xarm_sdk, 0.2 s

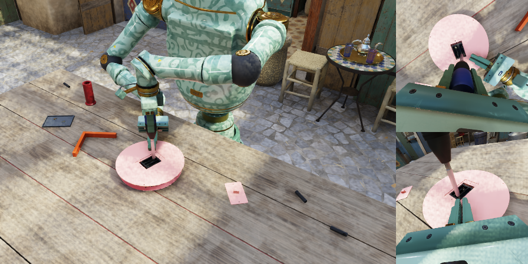R 427 -3 51, 76 54 -37, 58 -81 0, 5. L 458 29 179, 1 0 -100, -71 -70 -1, 37. Base. Camera 1134 675 836, -67 -45 -60, -57 82 1
right.set_servo_cartesian([426.8, -3.0, 50.8, 179.7, -68.4, 36.0])
right.set_gripper_position(37)
left.set_servo_cartesian([458.4, 29.3, 179.4, -179.6, -0.4, -45.6])
left.set_gripper_position(283)
base.move(0.0, 0.0, 0.0)

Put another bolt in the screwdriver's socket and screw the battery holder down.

right.set_servo_cartesian([426.4, -3.7, 47.4, 179.8, -67.9, 35.8])
right.set_gripper_position(57)
left.set_servo_cartesian([458.9, 29.2, 175.7, -179.7, -0.5, -45.6])
left.set_gripper_position(209)
